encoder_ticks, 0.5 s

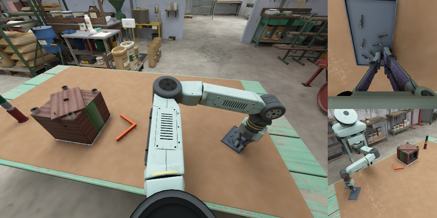R joints -16 101 94 106 80 83 -53, 616 -294 20, 0 0 -100, -60 -80 0, 6. Torso joints 579. Base. Head 10 43. Camera 237 14 554, 72 12 -68, 17 -99 0
1866,3199,3122,3256,2963,2990,1450,6,579,0,0,2048,2159,2537

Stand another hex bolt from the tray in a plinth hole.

1872,3207,3113,3263,2954,2996,1444,5,579,0,0,2048,2159,2537
